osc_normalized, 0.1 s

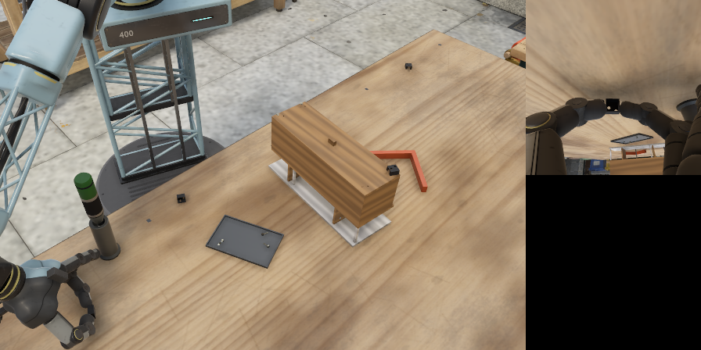R 800 -302 785, -1 49 -87, -99 9 6, 16, tips 0 -21 158, 30 116 164, 0 18 160, -30 116 164. Base. Camera 1377 -184 1638, -65 28 -71, 39 92 0

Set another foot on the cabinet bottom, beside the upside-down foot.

[-0.001, 0.014, 0.105, -0.005, -0.014, 0.014, 0.82, 0.000, 0.000, 0.000, 0.000, 0.000, 0.000, 0.000, 0.000, 0.000, 0.000, 0.000, 0.000, 0.000, 0.000, 0.000]
